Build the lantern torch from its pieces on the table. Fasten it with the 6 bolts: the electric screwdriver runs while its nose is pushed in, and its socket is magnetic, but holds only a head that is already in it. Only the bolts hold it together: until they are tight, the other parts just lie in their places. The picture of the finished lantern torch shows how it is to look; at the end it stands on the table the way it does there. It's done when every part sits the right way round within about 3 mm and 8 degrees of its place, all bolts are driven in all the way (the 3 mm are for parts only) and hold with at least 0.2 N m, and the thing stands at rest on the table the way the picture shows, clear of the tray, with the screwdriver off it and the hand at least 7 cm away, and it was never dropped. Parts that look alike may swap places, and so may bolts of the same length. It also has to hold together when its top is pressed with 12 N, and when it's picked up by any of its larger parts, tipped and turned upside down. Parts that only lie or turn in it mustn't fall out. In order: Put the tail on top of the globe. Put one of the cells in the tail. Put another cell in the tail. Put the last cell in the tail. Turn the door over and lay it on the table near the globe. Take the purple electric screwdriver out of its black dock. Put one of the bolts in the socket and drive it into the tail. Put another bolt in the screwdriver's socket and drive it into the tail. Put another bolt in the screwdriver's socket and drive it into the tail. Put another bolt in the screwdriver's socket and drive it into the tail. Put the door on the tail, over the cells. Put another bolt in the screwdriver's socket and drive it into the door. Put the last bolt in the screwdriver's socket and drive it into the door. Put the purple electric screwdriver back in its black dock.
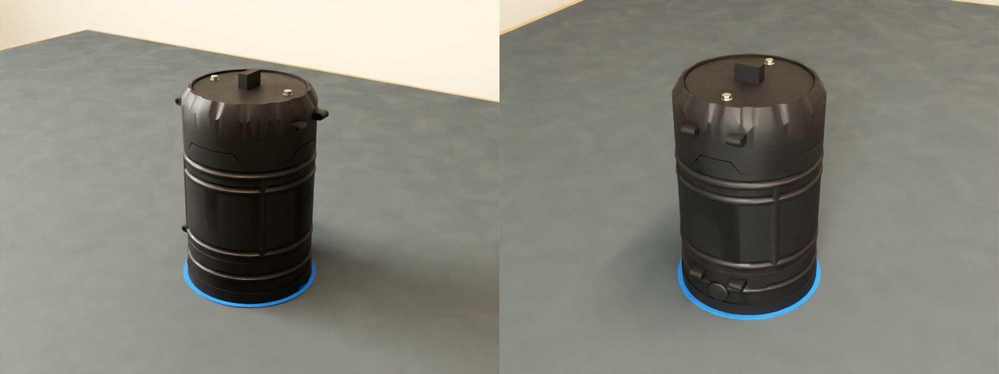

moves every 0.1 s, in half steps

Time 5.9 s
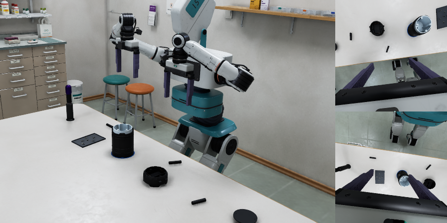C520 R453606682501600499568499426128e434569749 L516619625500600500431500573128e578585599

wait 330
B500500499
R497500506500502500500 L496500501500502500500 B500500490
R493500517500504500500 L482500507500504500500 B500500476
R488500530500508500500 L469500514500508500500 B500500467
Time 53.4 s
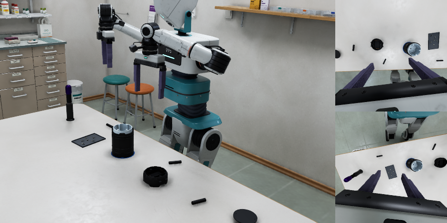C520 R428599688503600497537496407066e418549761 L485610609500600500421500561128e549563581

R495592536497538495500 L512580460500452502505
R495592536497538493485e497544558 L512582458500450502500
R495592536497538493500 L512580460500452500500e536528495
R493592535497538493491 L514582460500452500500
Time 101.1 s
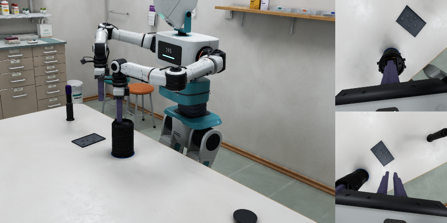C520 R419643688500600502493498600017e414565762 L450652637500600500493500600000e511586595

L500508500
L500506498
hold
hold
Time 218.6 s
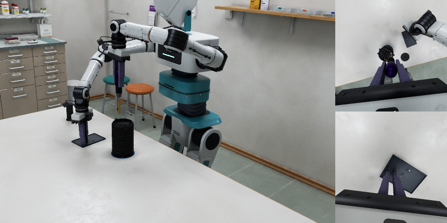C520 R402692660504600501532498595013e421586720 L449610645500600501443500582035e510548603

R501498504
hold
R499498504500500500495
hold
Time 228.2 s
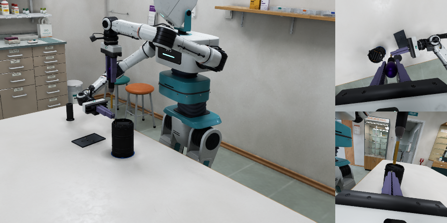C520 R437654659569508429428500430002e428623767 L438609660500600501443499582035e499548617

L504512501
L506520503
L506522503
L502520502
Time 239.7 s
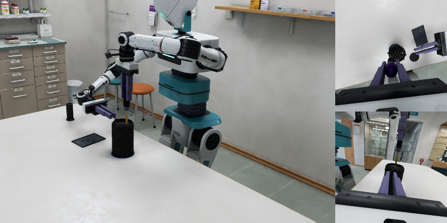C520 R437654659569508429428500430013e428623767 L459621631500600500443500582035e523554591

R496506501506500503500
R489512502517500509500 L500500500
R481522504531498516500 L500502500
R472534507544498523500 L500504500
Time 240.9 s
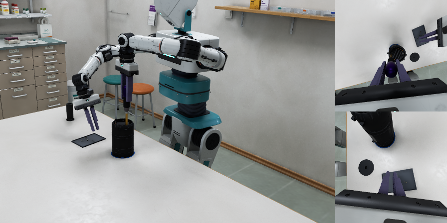C520 R412679668523597490414516452013e414592744 L459622631500600500443500582035e522555591

R446536518552514549500 L500510500
R456530516543512543500
R469520510531508530500
R482512507519504520500 L500510500
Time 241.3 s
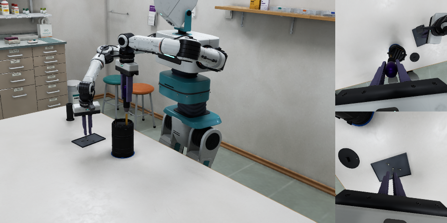C520 R402684671493597521407501463013e419591725 L459622631500600500443500582035e522555591

R491508502508502510500
R498504502504500503500 L500510500
hold
hold
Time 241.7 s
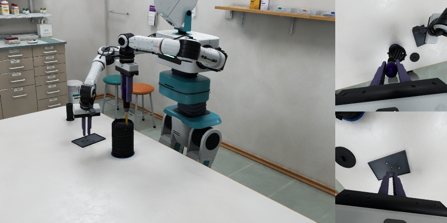C520 R400685672489596526407498464013e421591722 L459622631500600500443500582035e522555591

L500510500
hold
L500510500
hold
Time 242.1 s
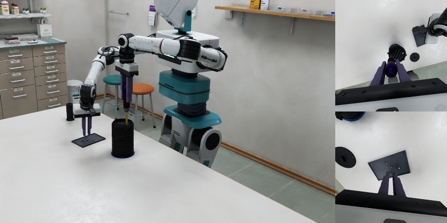C520 R401685672489596526407499464013e421591722 L459622631500600500443500582035e522555591

L500510500
hold
L500510500
hold
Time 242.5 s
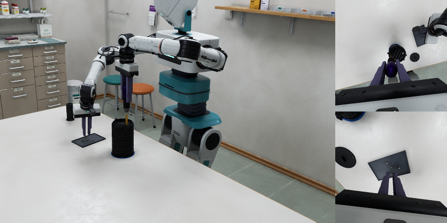C520 R401685672489596525407499464013e421591722 L459623631500600500443500582035e522555591

L500510500
hold
L500510500
hold
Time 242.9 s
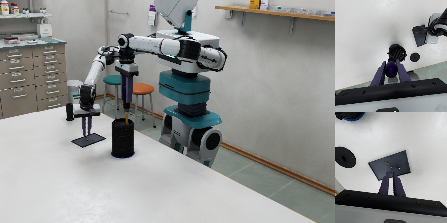C520 R401685672489596525407499464013e421591722 L459623631500600500443500582035e522555591

L500510500
hold
L500510500
hold
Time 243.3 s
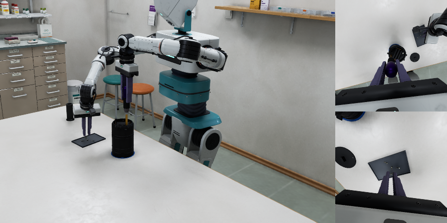C520 R401685672489596525407499464013e421591722 L459623631500600500443500582035e522556591

L500512500
hold
hold
hold
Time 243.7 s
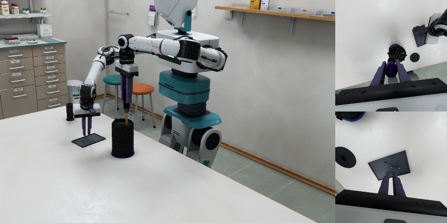C520 R401685672489596525407499464013e421591722 L459623631500600500442500581035e522556591

hold
hold
hold
hold
L500512500
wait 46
R500502498
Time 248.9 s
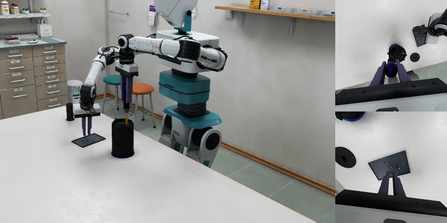C520 R401685672489596525407499464013e421591722 L459623631500600500443500582035e522556591

R500506498500498500500 L500508500
R500510500500494500500 L500506500
R498516500500492500500 L500500500
R498520500500490500500 L502494500
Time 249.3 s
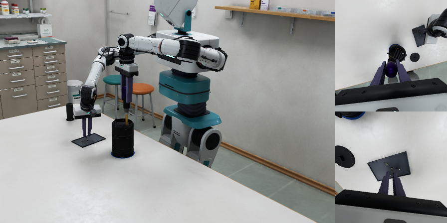C520 R400687672488596525408498461013e421592722 L459623631500600500443500582035e522555591

R500520500500490500500 L502486500
R500518500500492500500 L502474500
R500512500 L500458500
R500506500 L500456500
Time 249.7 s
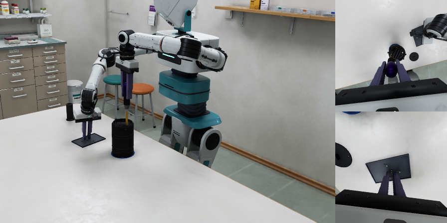C520 R400691671486596524410499455013e422594722 L459617631500600500443500582035e523553592

L500462500e503476507
L500468500
L500476502
L498486500
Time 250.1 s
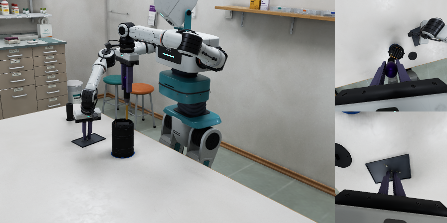C520 R400691671486596524411499455013e422594721 L459610631500600501443500582035e523550593

L498492500
R500500500
hold
hold
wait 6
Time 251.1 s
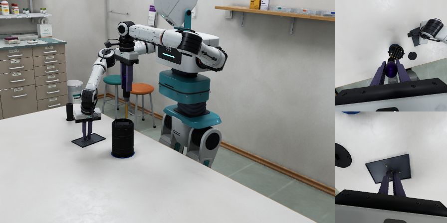C520 R400691671486596524410499455013e422594721 L459610631500600500443500582035e523549593

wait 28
R500502500
R500504498
R500504498
hold
R502504500
R502504500500500500487
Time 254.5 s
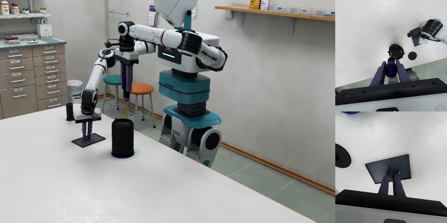C520 R400692671486596524410498456013e422594721 L459610631500600500443500582035e523549593

hold
hold
hold
R500504500
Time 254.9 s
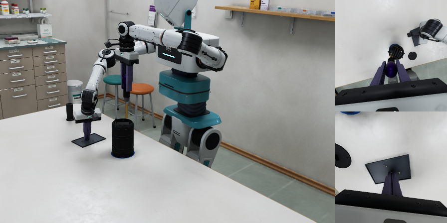C520 R400692671486596524410498456001e422594721 L459610631500600500443500582035e523549593

R500502500
R502498500
R504492501
R506488499
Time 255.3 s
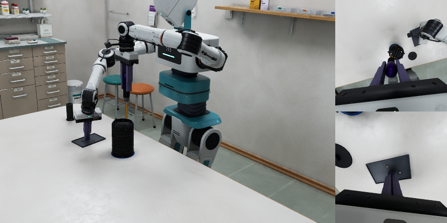C520 R401691671486596524410498455002e422594721 L459610631500600500443500582035e523549593

R511494496
R513502496
R509506498
R504508499500500500514
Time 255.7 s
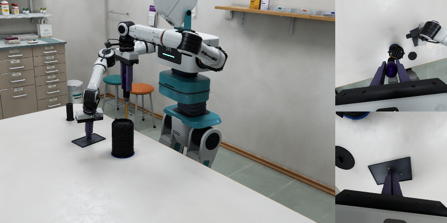C520 R403691670486596525410499456002e422594721 L459610631500600500443500582035e523549593

R502506500500500500511
hold
hold
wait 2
R500500500
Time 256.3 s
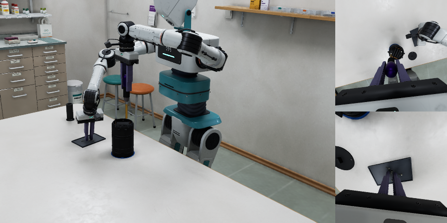C520 R403692670486596525410499455013e422594721 L459610631500600500443500582035e523549593

R500500500498500500500
R500500500494500497500
R500500500487500493500
R500502500482500490500
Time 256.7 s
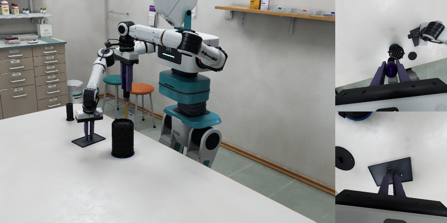C520 R403692670490598518410498456013e421594724 L459610631500600501443499582035e523549593

R500502502476500489500
R500500500476500489500
R500500500483500491500
R500502500493500495500
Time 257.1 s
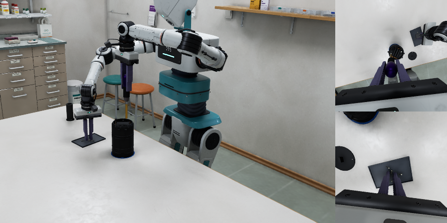C520 R403692670497600503410498456013e417594735 L459610631500600500443500582035e523549593

R502502500
R502500500
hold
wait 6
R500500500498500500495
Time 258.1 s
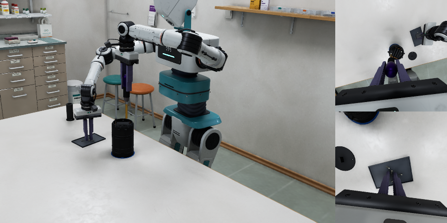C520 R403692670497600503410499456013e417594736 L459610631500600500443500582035e523549593

hold
hold
hold
hold
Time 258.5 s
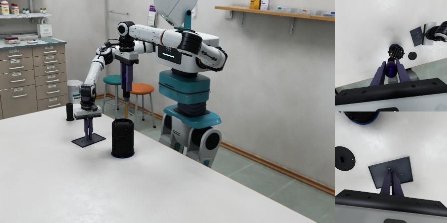C520 R403692670497600502410498456006e416594736 L459610631500600500443500582035e523549593

hold
R500500500
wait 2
R500500498
R501500496
R503500496
R503502496
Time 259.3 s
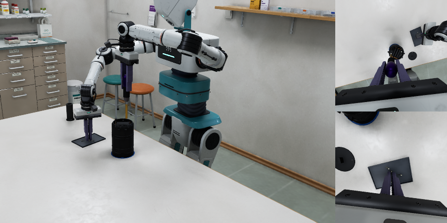C520 R403692670497600502410498456006e417594736 L459610631500600500443500582035e523549593

hold
R500502498
R500502500
R502504500500500500494
hold
